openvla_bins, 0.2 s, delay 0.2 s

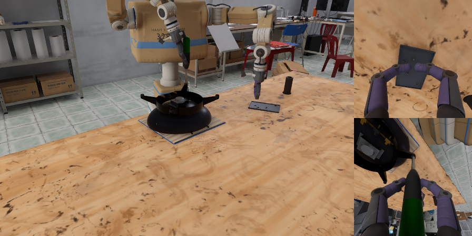R 42 -274 1265, 37 86 36, 14 -43 89, 26, tips 0 -22 146, 0 21 146. L 400 -100 1349, 0 90 43, 16 -43 89, 5, tips 0 11 130, 0 -10 130. Base. Camera 542, 0 -90 -43

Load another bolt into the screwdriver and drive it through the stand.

128 128 128 128 128 128 24 128 128 128 128 128 128 128 128 128 128 128 128 10 128 128 128 128 128 128 128 128 128
